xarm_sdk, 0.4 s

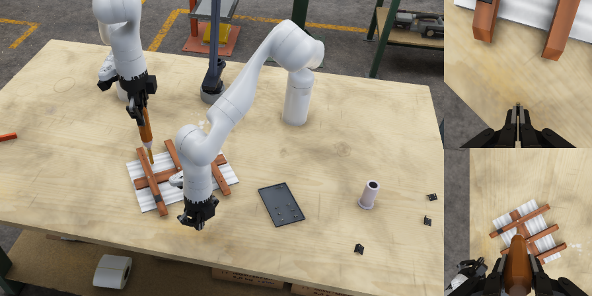R 474 -85 289, 1 4 -100, -99 -12 -1, 30. L 629 107 53, 0 -2 -100, -76 65 -1, 2. Camera 1254 307 1014, -69 -15 -71, -21 98 0
right.set_servo_cartesian([474.0, -85.2, 289.0, -179.4, 2.2, -83.1])
right.set_gripper_position(303)
left.set_servo_cartesian([628.8, 107.3, 53.0, -179.1, -0.6, -130.4])
left.set_gripper_position(17)

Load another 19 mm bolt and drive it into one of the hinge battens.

right.set_servo_cartesian([507.8, -54.0, 325.6, -174.7, 20.4, -86.4])
right.set_gripper_position(0)
left.set_servo_cartesian([624.9, 121.4, 116.1, -172.6, -11.7, -121.3])
left.set_gripper_position(1)
